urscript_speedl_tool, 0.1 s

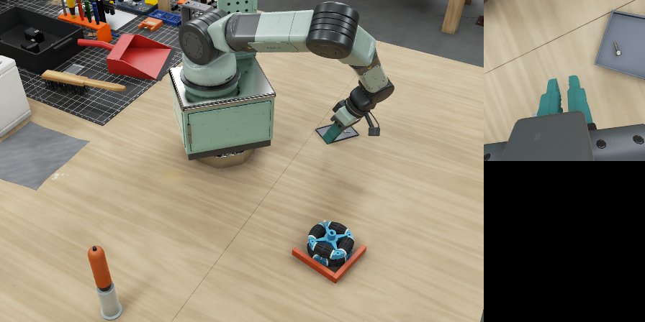R 259 1017 1256, -44 89 12, 64 21 74, 13. Camera 1082, 0 66 75, 100 0 0

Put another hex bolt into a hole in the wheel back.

speedl(in_tool([0.073, 0.180, 0.045, -0.26, 0.63, -0.57]), a=5)
rq_move(219)
